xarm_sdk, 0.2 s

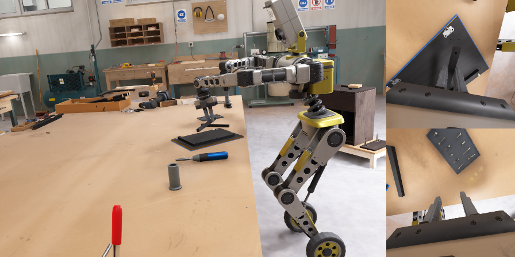R 353 -354 124, 0 0 -100, -16 -99 0, 45. L 503 -21 84, -17 9 -98, -86 47 19, 14. Base. Camera 696 1739 521, -5 -96 -26, -99 8 -8
right.set_servo_cartesian([353.4, -354.0, 124.2, 179.9, 0.1, -9.5])
right.set_gripper_position(351)
left.set_servo_cartesian([502.9, -21.1, 84.3, 168.9, 0.0, -118.9])
left.set_gripper_position(106)
base.move(0.0, 0.0, 0.0)

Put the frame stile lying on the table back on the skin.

left.set_servo_cartesian([499.2, -27.8, 71.5, 174.0, -0.1, -136.7])
left.set_gripper_position(0)
base.move(0.0, 0.1, 0.0)
